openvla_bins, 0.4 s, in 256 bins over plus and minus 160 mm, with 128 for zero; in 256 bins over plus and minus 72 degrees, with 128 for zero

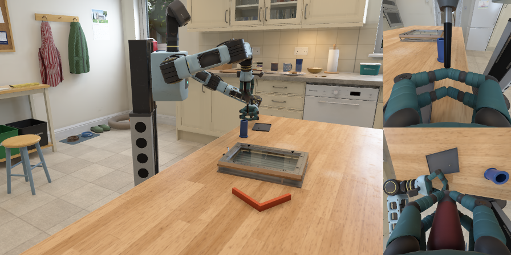R 307 -190 1614, 13 86 50, -46 50 -74, 8, tips 19 -12 129, 19 12 129, -19 12 129, -19 -12 129. L 320 -55 1682, -38 48 -79, -92 -10 39, 0, tips 19 5 109, 19 -5 109, -19 -6 109, -19 6 109. Base. Camera 485, -1 -96 -28

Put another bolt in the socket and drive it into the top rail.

128 126 131 133 169 150 0 128 128 128 128 128 128 128 128 128 128 128 128 128 128 128 128 128 128 0 128 127 127 128 130 127 128 130 126 128 126 126 128 128 128
